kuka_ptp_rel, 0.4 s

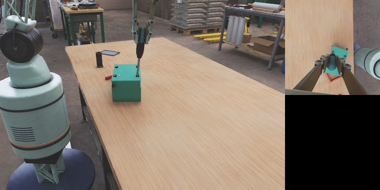R joints 83 11 120 -4 55 -95, 74 -524 302, -7 8 -99, -25 96 10, 33. Torso joints 15. Base. Camera -928 -573 538, 89 4 -46, 5 -100 0

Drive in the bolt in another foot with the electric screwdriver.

PTP_REL {A1 3.46, A2 -2.73, A3 3.35, A4 4.47, A5 -4.53, A6 -6.31}
GRIP(20.2)
